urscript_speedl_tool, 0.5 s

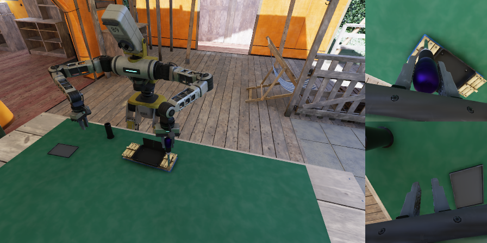R -588 720 927, 0 100 0, -27 0 -96, 20. L -61 656 703, 0 100 -1, -100 0 -6, 35. Base. Camera 852, 1 59 81, 100 -2 0

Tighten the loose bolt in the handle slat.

speedl(in_tool([0.000, 0.000, 0.000, 0.00, 0.00, 0.00]), a=5) # right
rq_move(209) # right
speedl(in_tool([0.001, 0.000, 0.018, 0.00, 0.00, 0.00]), a=5) # left
rq_move(255) # left
set_base([0.000, 0.000, 0.000])
